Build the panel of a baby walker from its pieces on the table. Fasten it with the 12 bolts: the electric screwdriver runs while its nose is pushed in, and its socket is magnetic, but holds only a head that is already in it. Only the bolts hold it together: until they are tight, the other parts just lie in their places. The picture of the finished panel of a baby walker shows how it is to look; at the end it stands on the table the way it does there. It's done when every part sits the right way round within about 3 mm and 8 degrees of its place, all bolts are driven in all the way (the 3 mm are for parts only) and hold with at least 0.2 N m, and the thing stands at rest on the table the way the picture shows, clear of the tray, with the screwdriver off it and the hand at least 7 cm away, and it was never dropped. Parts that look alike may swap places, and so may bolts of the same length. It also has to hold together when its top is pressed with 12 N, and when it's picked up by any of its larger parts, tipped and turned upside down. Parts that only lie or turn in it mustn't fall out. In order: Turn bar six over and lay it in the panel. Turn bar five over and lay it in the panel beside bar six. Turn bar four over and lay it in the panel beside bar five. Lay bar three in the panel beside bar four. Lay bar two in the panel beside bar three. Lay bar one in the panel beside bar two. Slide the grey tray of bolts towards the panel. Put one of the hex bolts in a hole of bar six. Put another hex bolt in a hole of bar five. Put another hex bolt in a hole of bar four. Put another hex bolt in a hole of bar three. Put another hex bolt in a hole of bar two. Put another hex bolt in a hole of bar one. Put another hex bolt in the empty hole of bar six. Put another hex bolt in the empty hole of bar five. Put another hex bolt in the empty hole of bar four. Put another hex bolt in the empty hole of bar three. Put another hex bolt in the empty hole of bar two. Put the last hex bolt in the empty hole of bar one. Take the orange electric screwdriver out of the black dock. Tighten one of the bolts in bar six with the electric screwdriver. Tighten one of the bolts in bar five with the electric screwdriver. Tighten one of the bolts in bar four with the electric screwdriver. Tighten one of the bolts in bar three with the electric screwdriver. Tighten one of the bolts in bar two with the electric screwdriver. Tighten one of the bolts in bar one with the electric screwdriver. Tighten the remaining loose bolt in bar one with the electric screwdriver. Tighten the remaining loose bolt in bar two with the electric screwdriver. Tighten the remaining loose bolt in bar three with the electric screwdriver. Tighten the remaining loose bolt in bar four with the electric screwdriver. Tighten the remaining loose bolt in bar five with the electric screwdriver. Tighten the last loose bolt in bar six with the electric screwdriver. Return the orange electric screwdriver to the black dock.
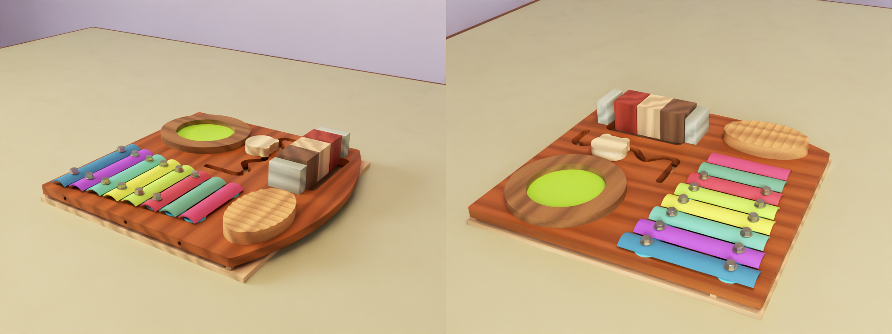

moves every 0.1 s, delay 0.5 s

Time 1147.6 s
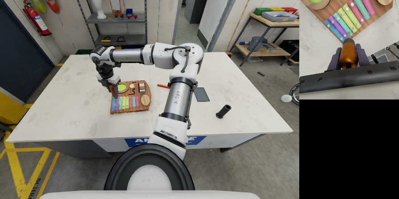C552 R443625364500600499594499466034e528553334 E500552

R500504500
R500505500
hold
hold
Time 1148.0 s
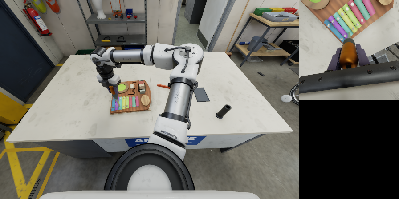C552 R444625364500600499594500466034e528553334 E500552

R500500501500500500500
hold
R500501500
hold
hold
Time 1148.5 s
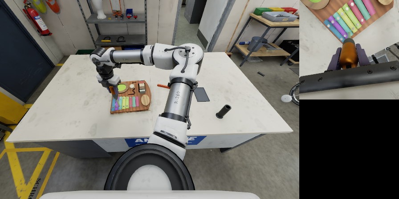C552 R443626364500600500594499466034e528553334 E500552

hold
hold
hold
hold
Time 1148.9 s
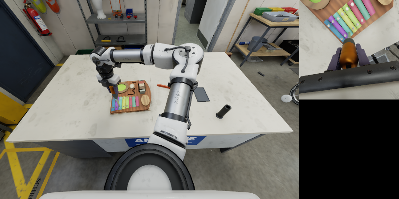C552 R443625364500600499594500466034e528553333 E500552

hold
hold
hold
hold
R501500501
R501499501
R501499501501500499500
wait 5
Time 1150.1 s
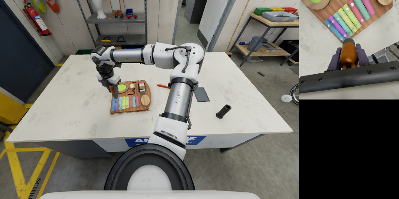C552 R444625364500600499594500466034e528553333 E500552

R500501500
hold
R500502500
R500503500
